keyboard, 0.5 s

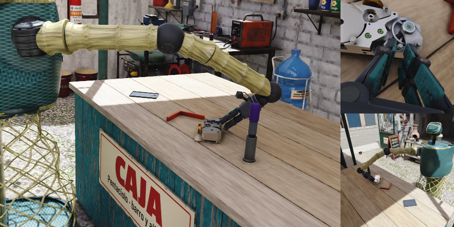R 274 594 1802, -69 68 25, 32 -3 95, 15. Base. Camera 643, 2 30 95, 100 -6 0

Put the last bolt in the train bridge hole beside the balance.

> d1 r10 w1
